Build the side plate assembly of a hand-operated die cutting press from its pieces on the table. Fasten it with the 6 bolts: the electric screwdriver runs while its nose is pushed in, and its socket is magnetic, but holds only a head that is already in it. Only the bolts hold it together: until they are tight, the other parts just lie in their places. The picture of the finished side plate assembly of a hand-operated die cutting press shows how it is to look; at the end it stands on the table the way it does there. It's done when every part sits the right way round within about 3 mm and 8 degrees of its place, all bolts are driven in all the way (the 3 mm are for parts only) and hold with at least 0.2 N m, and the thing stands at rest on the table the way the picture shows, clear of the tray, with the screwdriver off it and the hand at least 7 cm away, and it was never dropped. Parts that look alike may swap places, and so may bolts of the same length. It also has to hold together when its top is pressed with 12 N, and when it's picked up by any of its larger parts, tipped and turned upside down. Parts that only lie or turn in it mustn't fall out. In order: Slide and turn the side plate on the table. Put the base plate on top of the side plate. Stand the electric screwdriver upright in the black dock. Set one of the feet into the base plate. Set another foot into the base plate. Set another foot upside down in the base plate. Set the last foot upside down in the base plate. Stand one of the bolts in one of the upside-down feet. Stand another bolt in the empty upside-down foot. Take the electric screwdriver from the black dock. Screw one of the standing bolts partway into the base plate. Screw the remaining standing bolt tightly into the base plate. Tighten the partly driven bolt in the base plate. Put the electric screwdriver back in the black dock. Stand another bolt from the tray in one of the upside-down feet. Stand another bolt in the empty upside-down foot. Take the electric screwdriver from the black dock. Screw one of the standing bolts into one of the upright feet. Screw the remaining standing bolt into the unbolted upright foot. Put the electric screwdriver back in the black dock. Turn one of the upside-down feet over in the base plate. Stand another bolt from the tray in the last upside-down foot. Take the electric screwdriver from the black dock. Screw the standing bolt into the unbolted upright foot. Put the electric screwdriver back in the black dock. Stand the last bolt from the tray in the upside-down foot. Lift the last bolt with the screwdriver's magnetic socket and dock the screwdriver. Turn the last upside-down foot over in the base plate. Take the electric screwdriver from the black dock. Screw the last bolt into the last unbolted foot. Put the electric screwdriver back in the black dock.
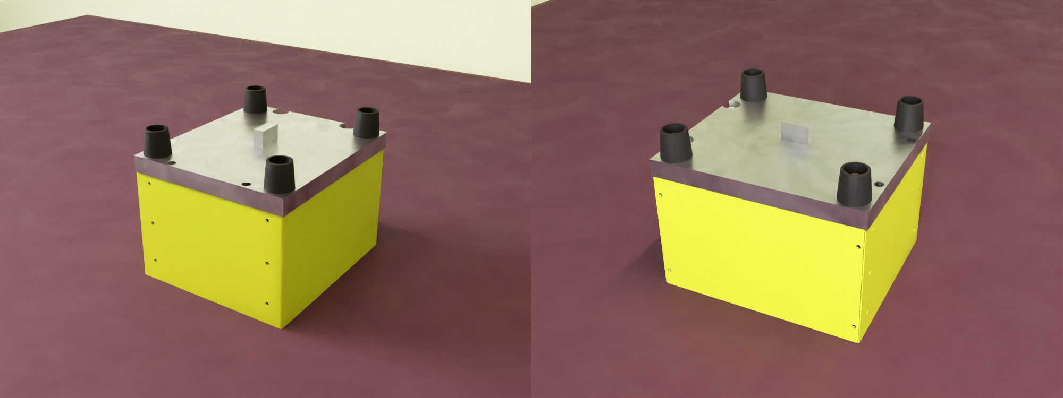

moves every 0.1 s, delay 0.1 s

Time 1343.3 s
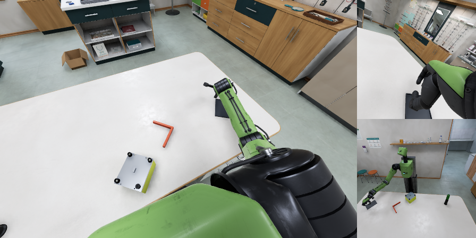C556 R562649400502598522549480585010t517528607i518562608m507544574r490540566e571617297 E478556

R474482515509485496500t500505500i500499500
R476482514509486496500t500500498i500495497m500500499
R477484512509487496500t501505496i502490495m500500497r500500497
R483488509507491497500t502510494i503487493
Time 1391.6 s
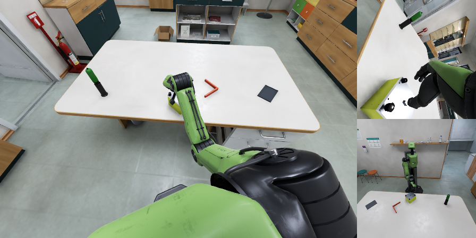C556 R493629386527587541425492565046t516521625i523581626m506583624r490541564e526626295 E478556

R472478513490509512500i501511500
R470475511490509512500
R470472510490509512500
R470469509489510512500
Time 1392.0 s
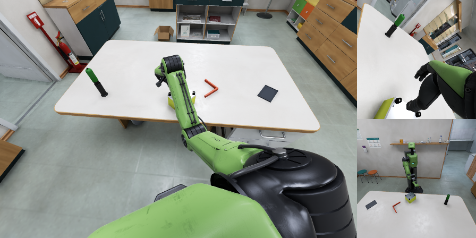C556 R481620391514596525436490576068t515505624i524589625m506588625r490541566e516616306 E478556

R470467507490509511500
R471467506490508510500
R476472503492507507500
R483480501494505505500
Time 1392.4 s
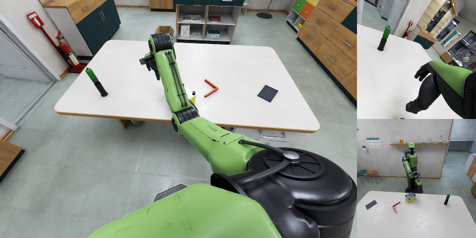C556 R468606394502600509448494585070t515504624i524589625m506589625r490541566e507602315 E478556

R490489499497503503500
hold
hold
hold
